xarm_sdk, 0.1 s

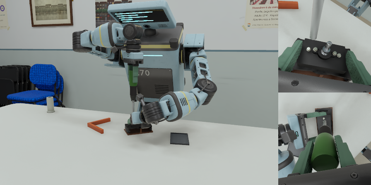R 464 17 250, 1 -1 -100, -70 -71 0, 37. L 455 41 52, -72 -53 -46, -59 81 0, 79. Base. Camera 1408 363 397, -93 -31 -20, -32 95 0
right.set_servo_cartesian([463.9, 17.4, 250.1, 179.9, -0.7, -44.8])
right.set_gripper_position(287)
left.set_servo_cartesian([455.2, 40.8, 52.1, -179.7, -62.6, -144.0])
left.set_gripper_position(613)
base.move(0.0, 0.0, 0.0)

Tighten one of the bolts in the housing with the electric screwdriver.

right.set_servo_cartesian([466.2, 17.1, 239.1, 179.8, -0.6, -44.9])
right.set_gripper_position(0)
left.set_servo_cartesian([455.1, 40.8, 47.2, -180.1, -62.0, -143.5])
left.set_gripper_position(498)
base.move(0.0, -0.1, 0.0)
